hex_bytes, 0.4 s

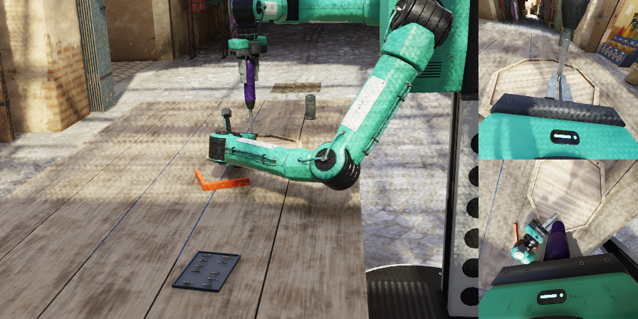R 14 331 1815, 0 100 0, 81 0 58, 33. L 10 513 1807, 41 13 90, 91 0 -41, 5. Base. Camera 589, -2 31 95, 100 5 0

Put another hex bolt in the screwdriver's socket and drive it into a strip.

800800800800800800C987FF7FD7E580079D807DB8800800800
